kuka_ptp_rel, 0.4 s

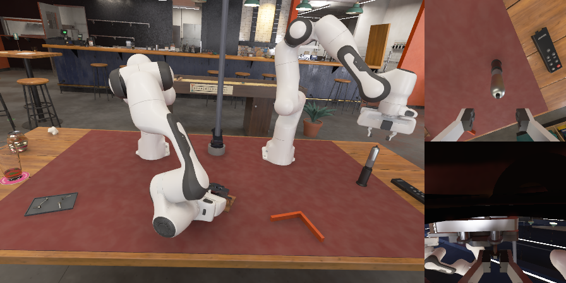R joints 6 54 15 94 34 97 31, 468 -68 66, -89 41 -22, -42 -91 3, 11. L joints -52 -18 -6 150 -3 48 94, 273 708 257, -1 0 -100, 50 87 0, 55. Camera 1167 -93 597, -91 5 -41, 3 100 6

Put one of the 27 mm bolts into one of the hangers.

R: PTP_REL {A1 0.32, A2 0.82, A3 0.10, A4 -0.71, A5 0.08, A6 -0.28, A7 0.15}
R: GRIP(6.7)
